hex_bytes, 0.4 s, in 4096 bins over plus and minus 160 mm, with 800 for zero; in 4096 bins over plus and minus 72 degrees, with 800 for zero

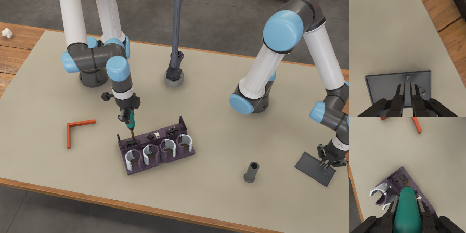R -180 1042 758, 3 100 0, 27 -1 96, 36. L 648 1209 636, -4 100 -5, 72 -1 -70, 11. Camera 2011, 0 81 59, 100 0 0

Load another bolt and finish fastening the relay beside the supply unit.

80C7FB813800800800B118257FF8717FF8007F2E05
